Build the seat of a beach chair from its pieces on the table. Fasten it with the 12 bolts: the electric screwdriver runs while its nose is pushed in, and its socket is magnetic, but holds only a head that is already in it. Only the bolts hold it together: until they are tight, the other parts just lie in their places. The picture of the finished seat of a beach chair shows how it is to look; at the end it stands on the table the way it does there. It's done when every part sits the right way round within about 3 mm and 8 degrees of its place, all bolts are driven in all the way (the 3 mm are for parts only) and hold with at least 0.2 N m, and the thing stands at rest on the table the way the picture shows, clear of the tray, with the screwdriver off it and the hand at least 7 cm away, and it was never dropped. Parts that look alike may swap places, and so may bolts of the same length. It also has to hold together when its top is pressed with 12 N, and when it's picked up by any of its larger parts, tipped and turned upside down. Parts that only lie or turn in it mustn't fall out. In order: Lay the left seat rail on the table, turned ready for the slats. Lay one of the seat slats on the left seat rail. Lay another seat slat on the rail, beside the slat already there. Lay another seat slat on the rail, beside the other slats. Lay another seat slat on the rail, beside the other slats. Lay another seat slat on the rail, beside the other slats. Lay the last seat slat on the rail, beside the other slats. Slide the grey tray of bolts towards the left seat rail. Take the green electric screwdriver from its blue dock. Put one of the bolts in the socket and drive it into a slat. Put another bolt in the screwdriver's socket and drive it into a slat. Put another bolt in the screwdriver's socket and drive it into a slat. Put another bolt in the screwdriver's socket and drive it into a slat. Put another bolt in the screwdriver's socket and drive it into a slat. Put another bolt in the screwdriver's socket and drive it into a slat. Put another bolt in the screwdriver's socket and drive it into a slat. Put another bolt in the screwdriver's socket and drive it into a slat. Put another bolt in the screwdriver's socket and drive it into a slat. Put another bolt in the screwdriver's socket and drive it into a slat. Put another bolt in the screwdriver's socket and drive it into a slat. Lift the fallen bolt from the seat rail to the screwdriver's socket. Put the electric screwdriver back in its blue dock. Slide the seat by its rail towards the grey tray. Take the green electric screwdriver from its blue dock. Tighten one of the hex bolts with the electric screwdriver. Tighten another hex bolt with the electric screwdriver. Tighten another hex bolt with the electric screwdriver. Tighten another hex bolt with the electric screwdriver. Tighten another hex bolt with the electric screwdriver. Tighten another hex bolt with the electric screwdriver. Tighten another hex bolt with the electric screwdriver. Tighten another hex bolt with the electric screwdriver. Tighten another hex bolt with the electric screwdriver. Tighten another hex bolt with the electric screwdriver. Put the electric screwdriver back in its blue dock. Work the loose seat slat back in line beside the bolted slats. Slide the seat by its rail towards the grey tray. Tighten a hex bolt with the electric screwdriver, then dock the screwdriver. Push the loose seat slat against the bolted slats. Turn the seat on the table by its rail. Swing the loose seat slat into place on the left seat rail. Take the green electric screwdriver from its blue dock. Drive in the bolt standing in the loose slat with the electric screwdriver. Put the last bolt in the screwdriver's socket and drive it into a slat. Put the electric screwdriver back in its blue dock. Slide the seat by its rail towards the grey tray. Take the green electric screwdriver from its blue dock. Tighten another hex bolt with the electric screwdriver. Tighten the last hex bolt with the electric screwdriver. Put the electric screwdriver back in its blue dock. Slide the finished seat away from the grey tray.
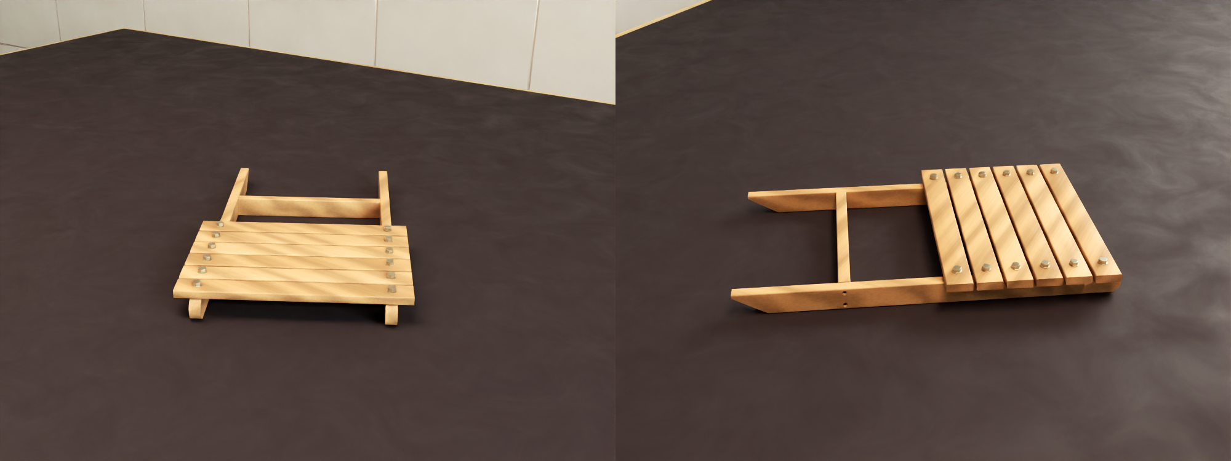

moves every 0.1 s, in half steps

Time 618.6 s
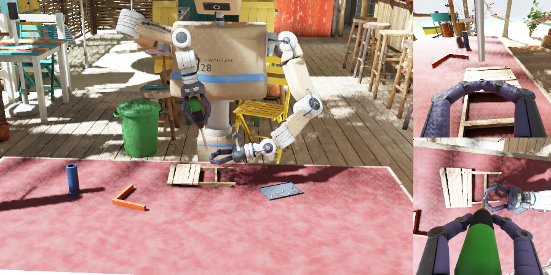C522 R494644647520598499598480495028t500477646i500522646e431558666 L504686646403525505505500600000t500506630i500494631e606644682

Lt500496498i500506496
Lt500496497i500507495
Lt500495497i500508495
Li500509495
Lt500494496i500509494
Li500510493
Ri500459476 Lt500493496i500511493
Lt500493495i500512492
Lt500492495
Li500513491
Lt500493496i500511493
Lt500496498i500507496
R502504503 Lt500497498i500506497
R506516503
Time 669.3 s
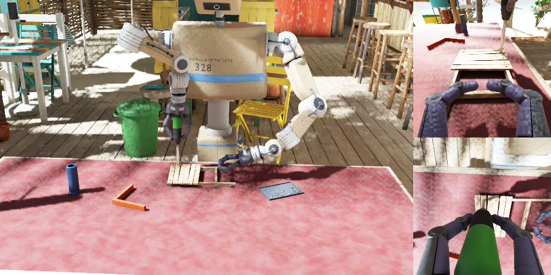C522 R472671671496600499600504495028t500478646i500522646e433570661 L513697652406534501501500600012t500515630i500486631e612645689

R498498504
R499496503
hold
R499498503
hold
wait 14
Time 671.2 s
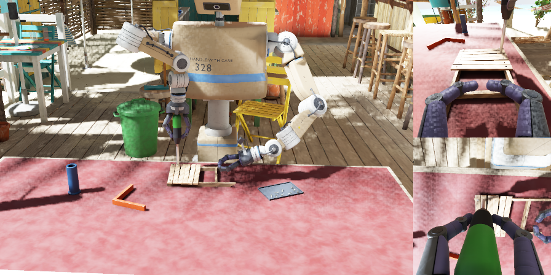C522 R472670671496600499600504495028t500478646i500522646e432570661 L513697652406534501501500600012t500515630i500486631e612645689

hold
hold
hold
hold
hold
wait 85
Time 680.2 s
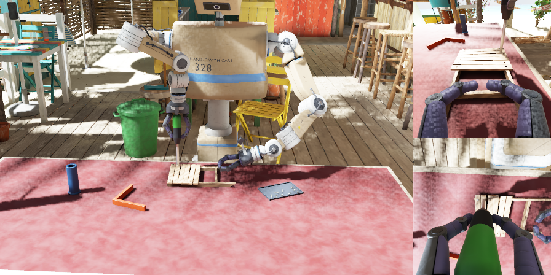C522 R472670671496600499600504495028t500478646i500522646e432570661 L513697652406534501501500600012t500515630i500486631e612645689

hold
hold
hold
hold
hold
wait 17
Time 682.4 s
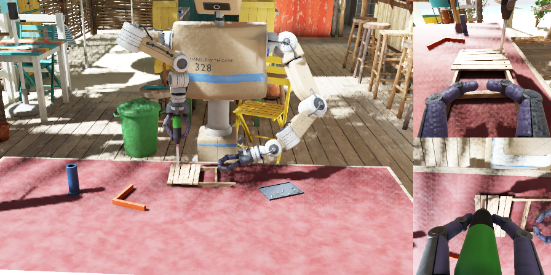C522 R472670671496600499600504495028t500478646i500522646e432570661 L513697652406534501501500600012t500515630i500486631e612645689

hold
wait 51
R499498503 L507486500
L517468497497502499500t500499500
R489498493508500493500 L525462495485506497500
R476498479519500482500 L527466494471512494500
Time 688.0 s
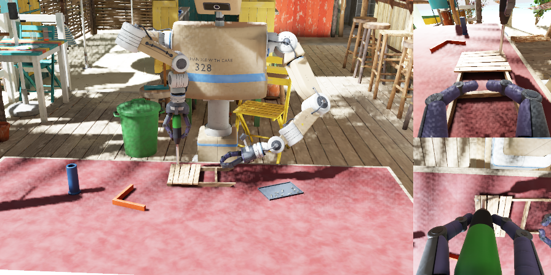C522 R471670670498600501600502495028t500478646i500522646e429570662 L516693652407536501502504600011t500514630i500486631e616643689

R467500471526500473500 L531472494452520489500
R463504468527500471500 L540472489431530484500i500501500
R464508470526500473500 L547476489420540482500
R466510469526500473500 L553480488412546479500
R476504479518500480500 L551484489412552479500
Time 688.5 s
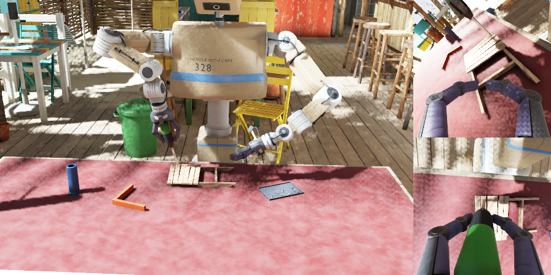C522 R463672662522594525598480493028t500478646i500522646e408577669 L527687648413549500533557575010t500514630i500487631e626633685

R489496493 L549486488414556478500t500499500
R498486501502500499500 L546488487415560477500e519448468
R502480503t500528487 L544492488418562478500i500501500
R504466502497500502500 L541492488420566477500
R508450502495500503500 L538494490425568479500
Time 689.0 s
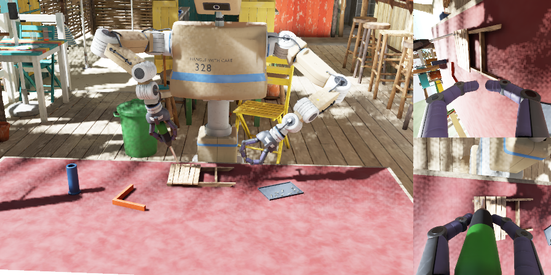C522 R462669662525593528597476492028t500478646i500522646e406576671 L539685645425566501566575492009t500513630i500488631e632621679

R525438495490500503500e513458502 L538494490427572478500
R547434485486502504500 L538496490429576477500t500499500
R567436475481502504500 L538498490433580476500
R578440471477502504500 L537496492436582477500
R582448471477502504500e568460482 L537496492440584477500
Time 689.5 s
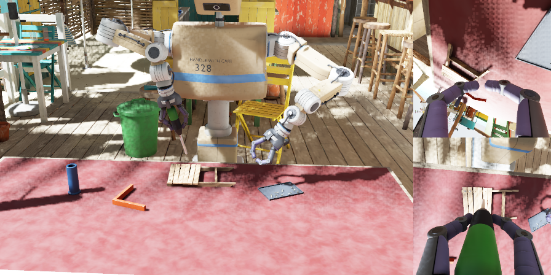C522 R475654656522596514597478494028t500478646i500522646e414565669 L549685642440580501542532415008t500512630i500488631e633612674

R580454470479502503500 L537494492443586477500i500501500
R570460473482502501500 L538496490448588477500e487462473
R559464478487502501500 L538498490449590476500
R542474485491502501500 L538498490454592476500
R531480486494500501500 L539500491458596476500t500499500i500501500
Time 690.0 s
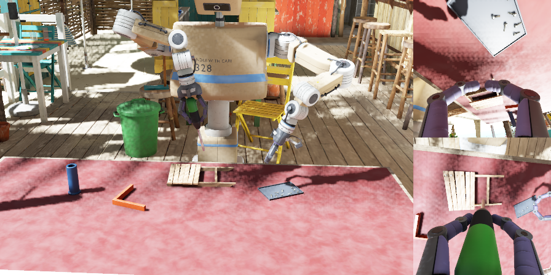C522 R492645649520598500598480495028t500478646i500522646e429558666 L561686639459591501466486407007t500512630i500489631e631604669

R517486493496500500500 L538502490464596477500
L538504490466598478500
L538506490470598476500
L540512489474602476500
L540518489480600477500e470480476
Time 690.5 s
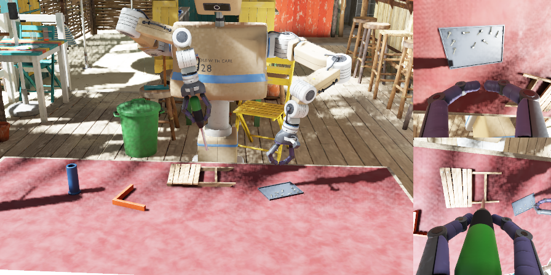C522 R495644648520598498598480495028t500478646i500522646e432557666 L572688636480598501405480474005t500511630i500490631e626598664

L541526490483600478500
L537532492487596477500
L533536493491586480500
L524534493495564484500
L519532496498544489500
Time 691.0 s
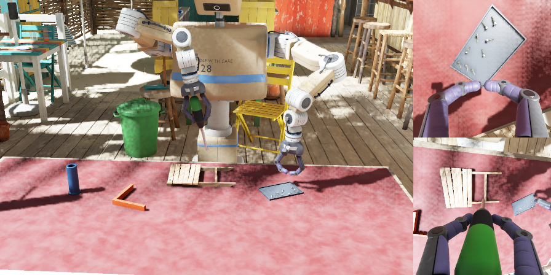C522 R495644648520598498598480495028t500478646i500522646e432557666 L582697633498600500414498551005t500511630i500490631e619597660

L513528499499524494500
L510526501
L508518502
hold
hold
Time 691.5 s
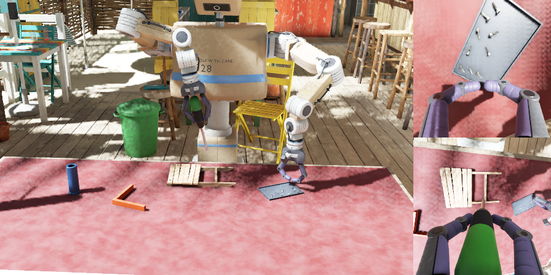C522 R495644648520598498598480496028t500478646i500522646e432557666 L585704632500600500420500560005t500511630i500490631e618600659

hold
hold
hold
hold
hold
hold
hold
hold
hold
hold
hold
hold
hold
hold
hold
hold
hold
hold
hold
hold
hold
hold
hold
hold
hold
hold
hold
hold
hold
hold
hold
hold
hold
hold
hold
hold
hold
hold
hold
hold
hold
Ri500461479
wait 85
L498502501500498500500
L500512500500490500500
L502522499500486500500
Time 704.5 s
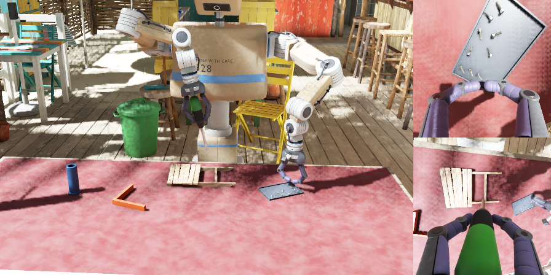C522 R494644648520598498598480495028t500478646i500522646e432557666 L585705632500600500417500556005t500511630i500490631e617601659

L504522500500490500500
L503516501500494500500
L501506502
hold
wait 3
L500498500
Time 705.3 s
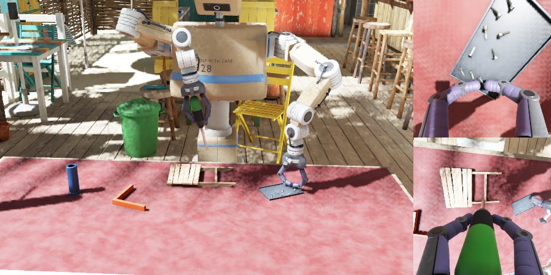C522 R495644648520598499598480495028t500478646i500522646e432557666 L586709631500600500415500553005t500511630i500490631e616603659

L500502500
L498504501
L498502501
L498502501
L498502501
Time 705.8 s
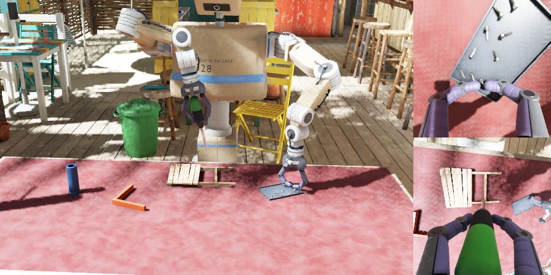C522 R495644648520598499598480495028t500478646i500522646e432557666 L586710631500600500415500553005t500511630i500490631e616604659

hold
L499500503
hold
R499496503
Li500499500
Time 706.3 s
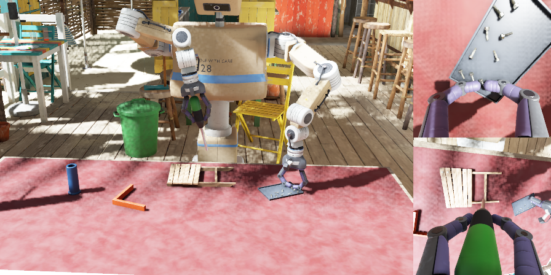C522 R494644648520598499598480496028t500478646i500522646e432558666 L586710631500600500415500553005t500511630i500490630e616605659

Lt500496500i500505500
hold
Lt500496500
Li500501500
L498500504t500498498i500504497
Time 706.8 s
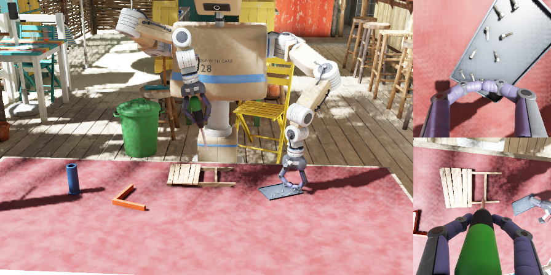C522 R495644648520598499598480495028t500478646i500522646e432558666 L586710631500600500415500553000t500507630i500493631e616605659

hold
Li500505497
Lt500497499i500506498
Lt500497498
Lt500496498i500507497
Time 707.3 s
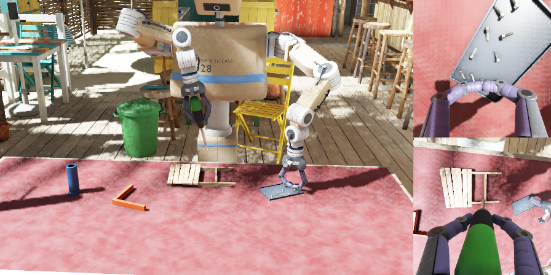C522 R495644648520598499598480495028t500478646i500522646e432558666 L586711631500600500415500553000t500507629i500493630e616605659

Li500508496
Lt500495497
Li500509495
Lt500494496i500510495
Li500511494
Lt500493495
Lt500492495i500512493
L496486505i500513492
